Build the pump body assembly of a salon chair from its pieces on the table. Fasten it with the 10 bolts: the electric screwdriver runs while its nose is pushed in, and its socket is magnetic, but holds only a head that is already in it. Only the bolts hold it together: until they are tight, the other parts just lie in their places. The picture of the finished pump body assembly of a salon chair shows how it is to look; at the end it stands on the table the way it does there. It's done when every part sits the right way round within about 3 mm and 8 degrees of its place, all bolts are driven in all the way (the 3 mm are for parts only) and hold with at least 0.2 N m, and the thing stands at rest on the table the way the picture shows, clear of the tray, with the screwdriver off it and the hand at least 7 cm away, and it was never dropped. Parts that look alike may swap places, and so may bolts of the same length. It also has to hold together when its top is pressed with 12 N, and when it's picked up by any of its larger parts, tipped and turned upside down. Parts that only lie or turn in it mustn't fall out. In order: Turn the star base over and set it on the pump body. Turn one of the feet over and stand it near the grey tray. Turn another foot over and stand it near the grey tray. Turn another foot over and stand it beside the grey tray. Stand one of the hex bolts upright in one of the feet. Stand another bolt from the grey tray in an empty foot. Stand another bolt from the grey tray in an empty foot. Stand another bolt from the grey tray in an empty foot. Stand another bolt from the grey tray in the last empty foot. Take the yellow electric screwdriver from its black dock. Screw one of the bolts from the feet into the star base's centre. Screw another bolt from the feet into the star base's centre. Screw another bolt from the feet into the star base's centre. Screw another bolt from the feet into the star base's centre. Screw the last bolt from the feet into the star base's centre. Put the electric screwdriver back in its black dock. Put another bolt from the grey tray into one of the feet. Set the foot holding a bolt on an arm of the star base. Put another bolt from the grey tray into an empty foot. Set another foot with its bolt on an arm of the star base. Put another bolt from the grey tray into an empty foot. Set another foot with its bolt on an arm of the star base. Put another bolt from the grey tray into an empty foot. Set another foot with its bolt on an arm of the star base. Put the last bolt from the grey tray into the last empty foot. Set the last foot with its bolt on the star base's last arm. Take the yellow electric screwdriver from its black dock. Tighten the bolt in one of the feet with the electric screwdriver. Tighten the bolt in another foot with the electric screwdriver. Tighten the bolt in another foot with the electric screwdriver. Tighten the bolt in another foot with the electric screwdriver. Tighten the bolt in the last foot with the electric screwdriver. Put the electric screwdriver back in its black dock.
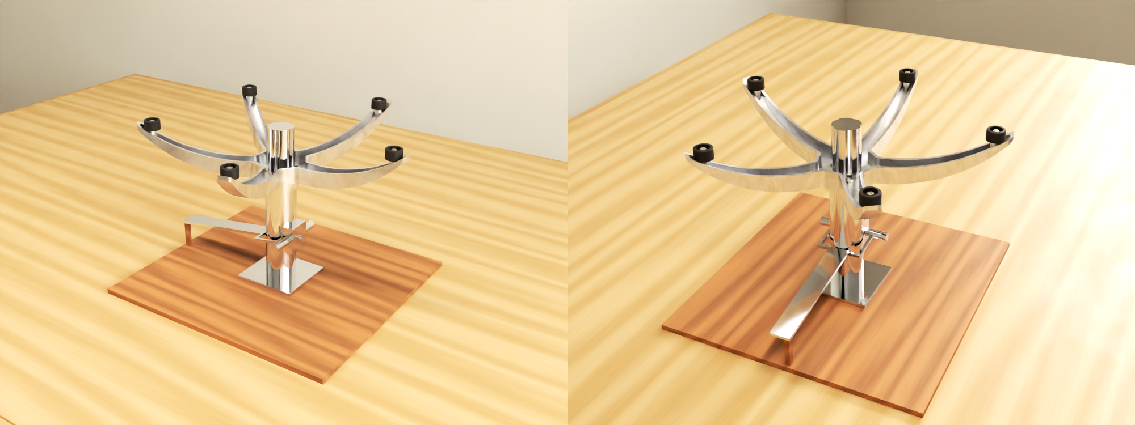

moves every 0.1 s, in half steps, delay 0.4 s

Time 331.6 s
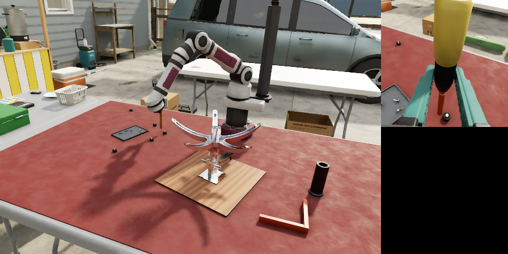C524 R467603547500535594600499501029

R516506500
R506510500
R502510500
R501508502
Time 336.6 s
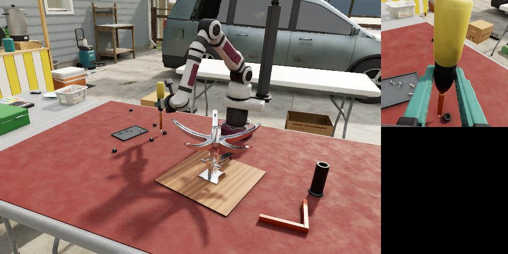C524 R467603544460535585590500543029

hold
hold
hold
hold
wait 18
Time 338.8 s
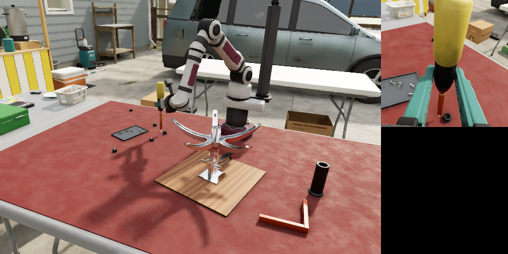C524 R467603544460535585590500543029

hold
hold
hold
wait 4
R502490499
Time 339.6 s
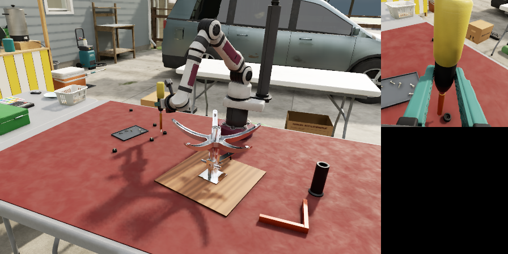C524 R467603544460535585590500543029

R505480495
R516470487500502502500
R528468478497508503500
R544466472494516507500
R557468471491526510500
R561474472488532514500
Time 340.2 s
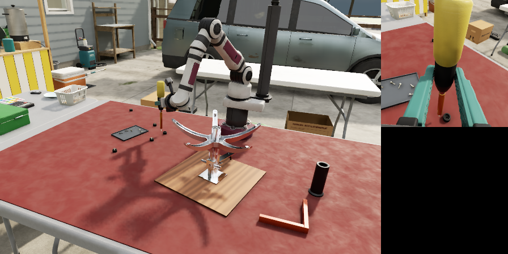C524 R467601544460535585590500543029

R557480477488536514500
R553484478488538514500
R551484478488538514500
R549486477488538514500
